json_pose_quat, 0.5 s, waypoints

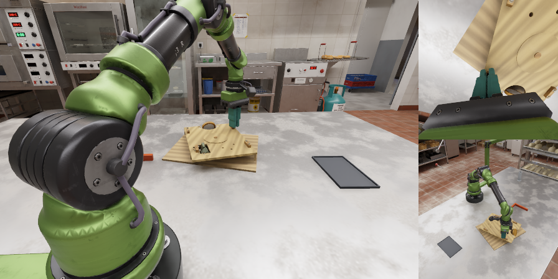R 504 -234 59, 0 -1 -100, -58 82 -1, 6. Camera -174 -122 314, 90 -2 -43, -3 -100 -1
{"arm": {"position": [0.504, -0.234, 0.059], "rotation": [0.000, 0.304, -0.953, 0.005], "gripper": 0.006}}

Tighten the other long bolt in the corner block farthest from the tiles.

{"arm": {"position": [0.502, -0.230, 0.060], "rotation": [0.002, -0.087, -0.996, 0.001], "gripper": 0.008}}
